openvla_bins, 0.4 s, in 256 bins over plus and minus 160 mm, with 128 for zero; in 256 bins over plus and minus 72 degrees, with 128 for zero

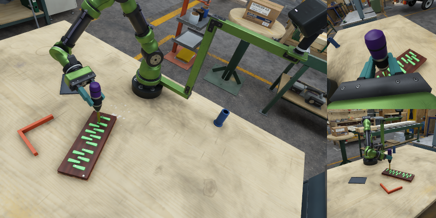R -249 -36 677, 60 80 -1, -65 49 -59, 37. Camera 1460, 18 -64 -74

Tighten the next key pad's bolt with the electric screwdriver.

127 131 130 128 128 128 0
